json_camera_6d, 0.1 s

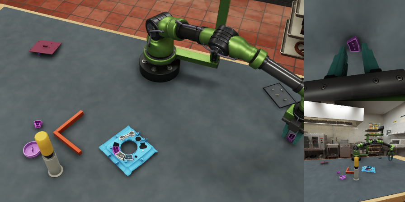R 480 123 1177, -1 65 76, 71 54 -46, 32. Camera 993, 0 -65 -76
{"arm": {"position": [0.480, 0.123, 1.177], "rotation": [0.705, -0.534, 0.467, 0.709, 0.536, -0.458], "gripper": 0.032}}

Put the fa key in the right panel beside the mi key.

{"arm": {"position": [0.480, 0.125, 1.178], "rotation": [0.704, -0.534, 0.467, 0.710, 0.534, -0.459], "gripper": 0.032}}
